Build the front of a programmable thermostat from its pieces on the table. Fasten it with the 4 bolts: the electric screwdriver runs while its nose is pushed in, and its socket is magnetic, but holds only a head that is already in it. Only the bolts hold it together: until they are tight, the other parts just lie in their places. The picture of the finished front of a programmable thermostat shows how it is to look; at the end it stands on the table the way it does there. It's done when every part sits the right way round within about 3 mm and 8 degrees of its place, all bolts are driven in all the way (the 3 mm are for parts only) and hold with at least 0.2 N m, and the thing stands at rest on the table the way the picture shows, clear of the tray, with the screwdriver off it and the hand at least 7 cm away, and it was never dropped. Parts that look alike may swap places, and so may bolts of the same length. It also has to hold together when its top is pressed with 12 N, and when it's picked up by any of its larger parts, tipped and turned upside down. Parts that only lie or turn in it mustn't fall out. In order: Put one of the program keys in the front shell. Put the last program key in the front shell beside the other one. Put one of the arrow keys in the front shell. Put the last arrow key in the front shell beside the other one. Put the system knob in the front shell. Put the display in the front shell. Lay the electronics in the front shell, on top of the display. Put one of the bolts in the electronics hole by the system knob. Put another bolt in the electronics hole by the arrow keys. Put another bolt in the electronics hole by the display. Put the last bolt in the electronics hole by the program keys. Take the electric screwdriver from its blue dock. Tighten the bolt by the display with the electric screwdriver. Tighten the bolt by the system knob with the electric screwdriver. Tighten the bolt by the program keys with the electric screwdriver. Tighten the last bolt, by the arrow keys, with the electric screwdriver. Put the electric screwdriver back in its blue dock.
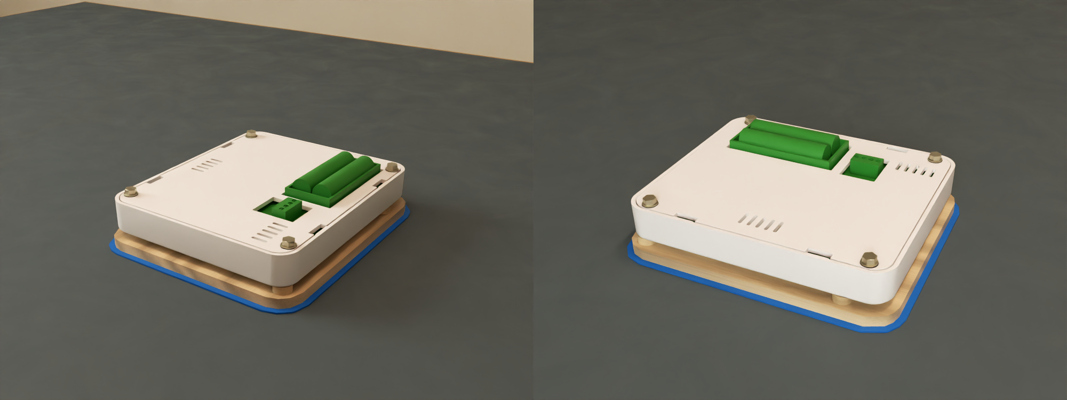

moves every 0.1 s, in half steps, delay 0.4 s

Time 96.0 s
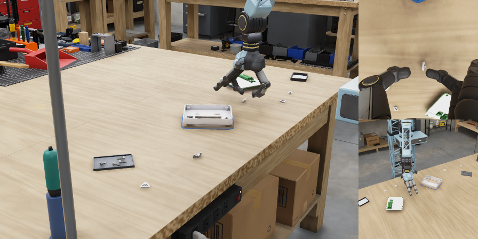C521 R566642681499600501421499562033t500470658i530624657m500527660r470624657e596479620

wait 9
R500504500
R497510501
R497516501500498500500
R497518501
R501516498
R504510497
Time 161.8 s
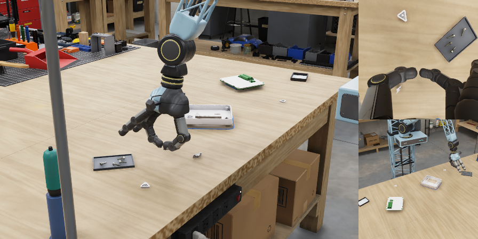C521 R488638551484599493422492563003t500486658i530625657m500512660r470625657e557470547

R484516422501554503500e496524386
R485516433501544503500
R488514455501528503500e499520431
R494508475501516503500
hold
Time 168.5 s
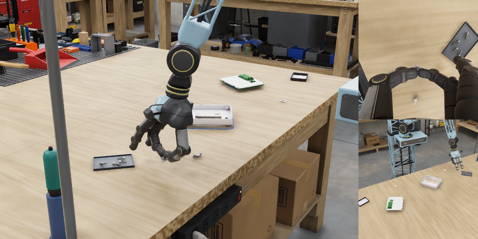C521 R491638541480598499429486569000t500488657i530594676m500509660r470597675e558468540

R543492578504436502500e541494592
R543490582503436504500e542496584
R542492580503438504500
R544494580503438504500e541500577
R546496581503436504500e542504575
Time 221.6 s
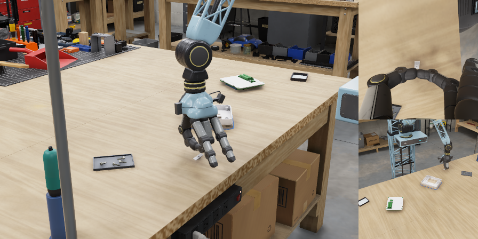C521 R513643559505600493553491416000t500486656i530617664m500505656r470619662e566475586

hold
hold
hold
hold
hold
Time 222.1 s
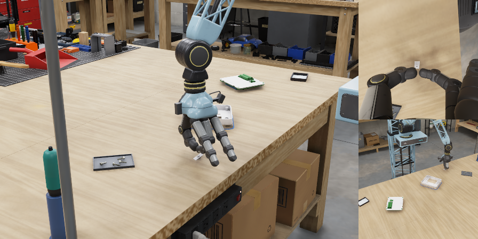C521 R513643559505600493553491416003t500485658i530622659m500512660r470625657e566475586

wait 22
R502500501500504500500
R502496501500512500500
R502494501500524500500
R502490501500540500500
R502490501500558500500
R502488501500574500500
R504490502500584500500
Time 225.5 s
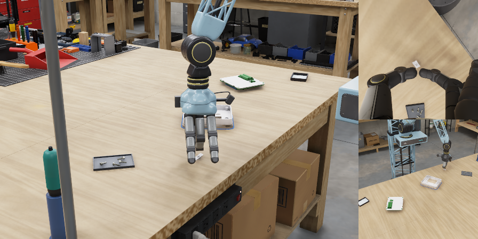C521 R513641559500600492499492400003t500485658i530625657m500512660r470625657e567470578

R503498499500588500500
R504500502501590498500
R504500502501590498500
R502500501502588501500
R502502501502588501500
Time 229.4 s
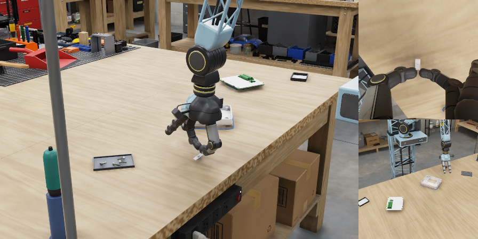C521 R515644561496600507446491584003t500485658i530625657m500512660r470625657e557469529

R500506500
R500504500
R500506500
R500506500
hold
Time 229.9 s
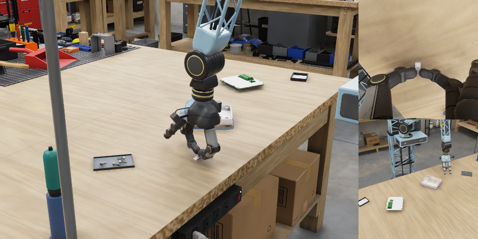C521 R514647561496600507446491584003t500485658i530625657m500512660r470625657e555471529

R500500500
hold
hold
hold
hold
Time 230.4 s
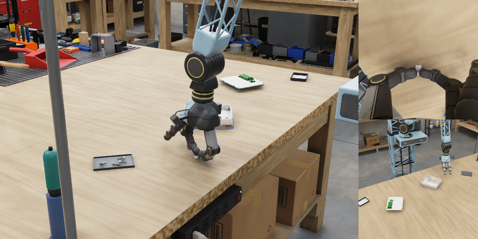C521 R514648560496600507446491584003t500485657i530625657m500512660r470625657e554472530

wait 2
Rt500500501
Rt500503500m500497500
Rt500505500m500495500
hold
Rt500499500m500499500
Rt500501499i500498502m500496498r500498502
Rt500502498i500493506m500494496r500493506
hold
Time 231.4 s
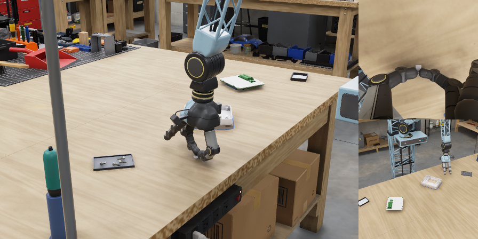C521 R514648560495600507446491584000t500487658i530625657m500510660r470625657e554472530

Rt500503498i500492506r500492506
Ri500492506r500492506
Ri500492506r500492506
Ri500492505r500492505
Ri500492505r500492505
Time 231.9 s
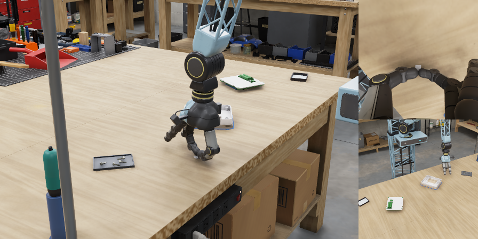C521 R514648560495600507446491584000t500487658i530620661m500510660r470620661e554472530

Ri500492505r500492505
Ri500492505r500492505
Ri500492504r500492505
Ri500495502r500494503
Ri500497501
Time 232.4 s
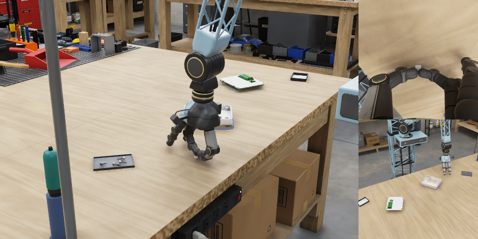C521 R514648560495600507446491584000t500487658i530609669m500510660r470609669e554472530

Ri500496502
Rr500498501
Rm500494496r500497501
R501494503
R502488505
R507478519502504501500m500494497
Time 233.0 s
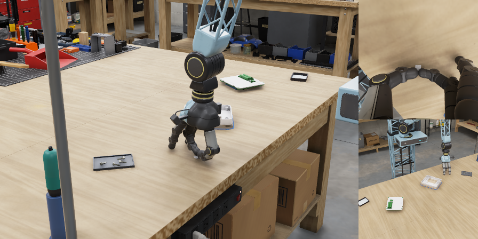C521 R514648560495600507446491584000t500487658i530598675m500510660r470598675e554472530

R510470536502508501500
R517464559504514502500
R520462580504520502500
R524466595505524503500
R521472601505524503500
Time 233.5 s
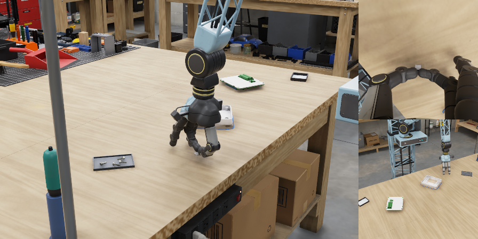C521 R515646562495600508447491584000t500487658i530595676m500509660r470595676e555471530

R524480604506524501500
R525484607506524501500
R527486608506524501500
R526488609506524501500
R526492609508524502500
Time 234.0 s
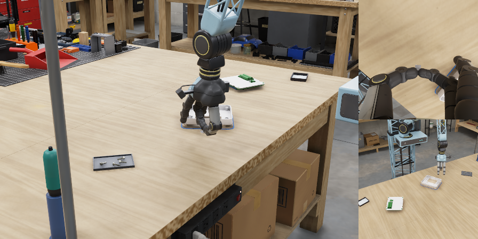C521 R520637582495599512462487591000t500487658i530595676m500509660r470595676e560465536

R525496607508524502500
R527498608508524502500
R525502607506524501500
R521512601507522499500
R518524588507520499500e470542535
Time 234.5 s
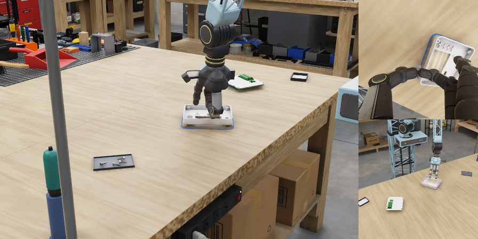C521 R527634612497598519484481597000t500487658i530595676m500509660r470595676e560466547

R515532567504514500500
R512532545504510502500
R509526524
R503520508
hold
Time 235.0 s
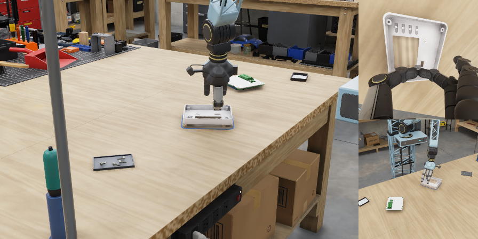C521 R533637637502597524503476597000t500487658i530595676m500509660r470595676e555474557

hold
hold
hold
hold
hold
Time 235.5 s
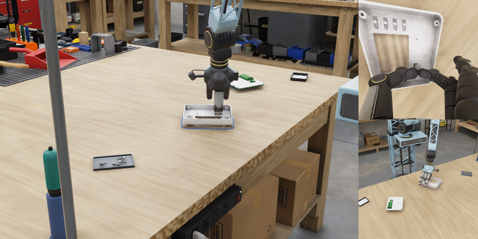C521 R534642641502597524506476597000t500487658i530595676m500509660r470595676e553479563

hold
hold
R500500500
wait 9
Rm500494496
hold
hold
hold
hold
hold
hold
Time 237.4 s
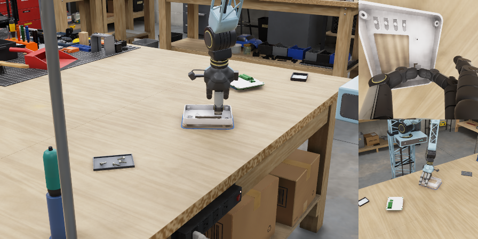C521 R534642641502597525506475597000t500487658i530595676m500509660r470595676e553479563

R500502500
R498506499500498500500
R498510499
R498508499
R500506500
R500504500
R501504498
hold
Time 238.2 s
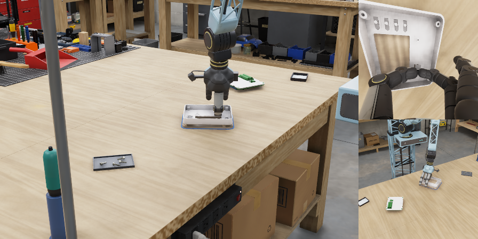C521 R534643641502597525505475597000t500487658i530595676m500509660r470595676e553479564

R500502496
hold
R500500496
hold
R499500497
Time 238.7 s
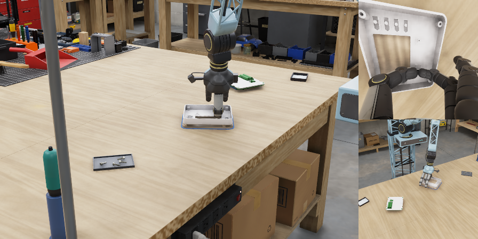C521 R534644641502597525505475597000t500487658i530595676m500509660r470595676e552480564

R500502500498500499500
hold
R500504500496500500500
R499502502493500501500
Rt500503499
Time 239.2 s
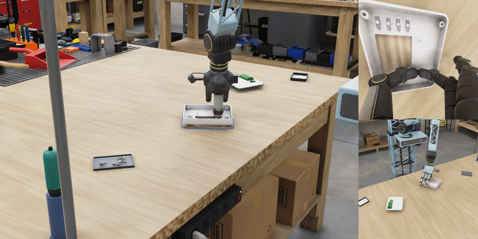C521 R534644640501597525505475597000t500487658i530595676m500509660r470595676e552480564

R497502501
R496502500m500494497
R496500503498500499500
R497500501
hold
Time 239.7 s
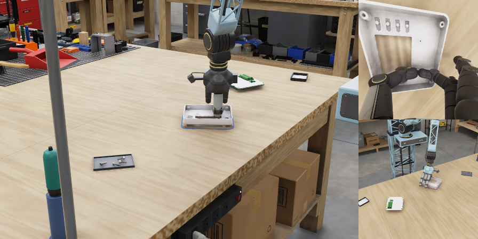C521 R533645640501598521505479598000t500487658i530595676m500510660r470595676e553480567

hold
hold
hold
hold
Rt500502499m500497498
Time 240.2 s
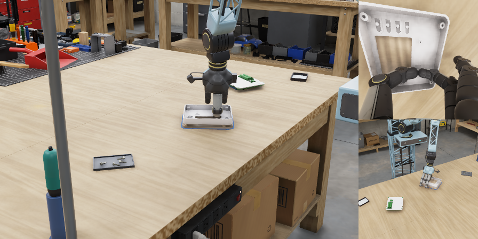C521 R533645640502598520505480598000t500487658i530595676m500509660r470595676e553480567

Rt500501500m500499500
Rt500499500m500501500
hold
Rt500498500m500502500
Ri500511494m500502500r500511494
Rm500502500
hold
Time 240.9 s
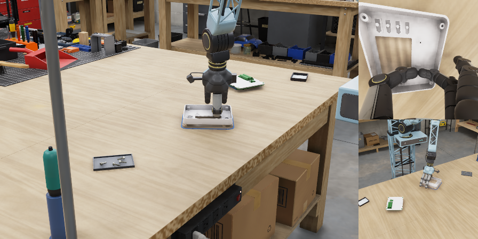C521 R533645640502598520505480598000t500487658i530595676m500510660r470595676e553480567

Rr500504498
hold
R500496500
R500492500
R500482500i500507496r500506496
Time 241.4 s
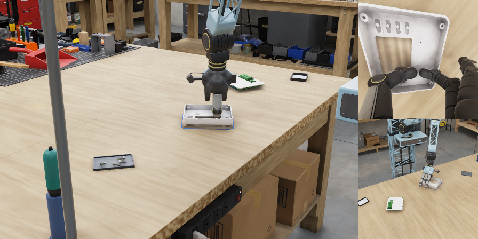C521 R533645640502598520505480598003t500486658i530605671m500512660r470605671e553480567

R500474500i500512492r500512492
R500470500i500514490r500513491e507484481
R502474501i500512491r500511492
R500482500i500508493r500508494
Rr500505495
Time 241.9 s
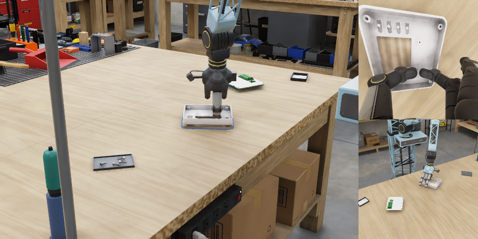C521 R533642640502598520505480598003t500486658i530609669m500512660r470608669e553479566

Ri500501499r500503497
Ri500505496
Ri500505496r500505496
Rr500505496
hold
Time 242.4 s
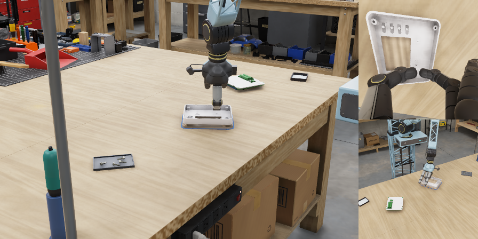C521 R533638640502598520505480598003t500486658i530621660m500512660r470624658e555476563

hold
hold
Ri500502498
hold
hold
